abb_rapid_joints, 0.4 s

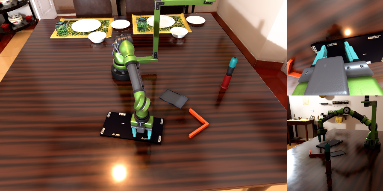R joints -5 54 7 63 -27 75 5, 549 82 47, 0 0 -100, -26 -97 0, 60. Camera 1111 41 865, -71 6 -70, 9 100 0
MoveAbsJ [-4.7,53.6,6.9,63.2,-26.8,75.0,5.4], vmax, fine, tool0;
g_MoveTo 59.8;

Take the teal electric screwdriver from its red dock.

MoveAbsJ [-7.5,47.3,7.2,65.3,-28.4,78.1,3.9], vmax, fine, tool0;
g_MoveTo 75.8;
